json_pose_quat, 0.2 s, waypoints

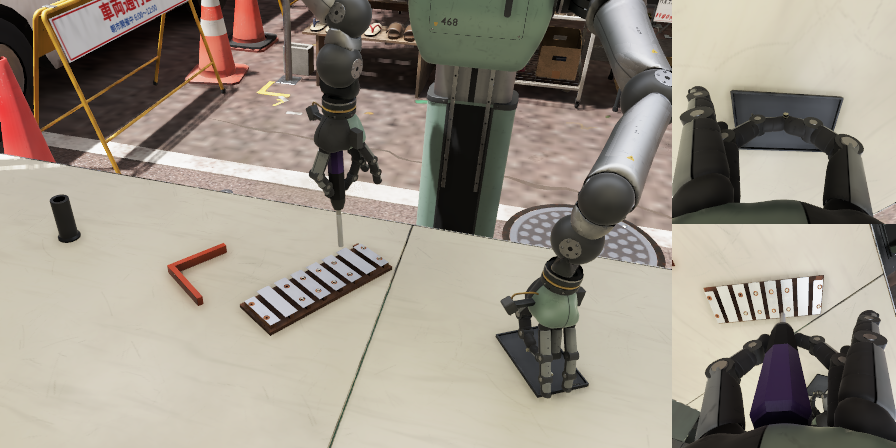R 529 -190 219, -1 0 -100, -82 57 1, 21, tips 0 -22 144, 23 87 142, 0 17 145, -23 78 145. L 670 194 36, 4 -11 -99, -86 -51 2, 0, tips 0 8 128, 23 -87 141, 0 -5 130, -23 -77 145. Base. Camera 1503 81 808, -80 -23 -56, -28 96 1
{"right": {"position": [0.529, -0.190, 0.219], "rotation": [0.006, 0.462, -0.887, -0.002], "gripper": 0.021, "thumb": [0.000, -0.022, 0.144], "index": [0.023, 0.087, 0.142], "middle": [0.000, 0.017, 0.145], "ring": [-0.023, 0.078, 0.145]}, "left": {"position": [0.670, 0.194, 0.036], "rotation": [0.039, 0.868, -0.492, 0.046], "gripper": 0.000, "thumb": [0.000, 0.008, 0.128], "index": [0.023, -0.087, 0.141], "middle": [0.000, -0.005, 0.130], "ring": [-0.023, -0.077, 0.145]}, "base": [0.000, 0.000, 0.000]}

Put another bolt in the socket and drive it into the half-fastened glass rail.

{"right": {"position": [0.522, -0.209, 0.220], "rotation": [0.002, 0.473, -0.881, -0.002], "gripper": 0.006, "thumb": [0.000, 0.002, 0.133], "index": [0.023, 0.089, 0.140], "middle": [0.000, -0.016, 0.127]}, "left": {"position": [0.674, 0.197, 0.019], "rotation": [0.014, 0.872, -0.489, 0.026], "thumb": [0.000, 0.006, 0.127], "index": [0.023, -0.089, 0.141], "middle": [0.000, 0.000, 0.126], "ring": [-0.023, -0.078, 0.145]}}
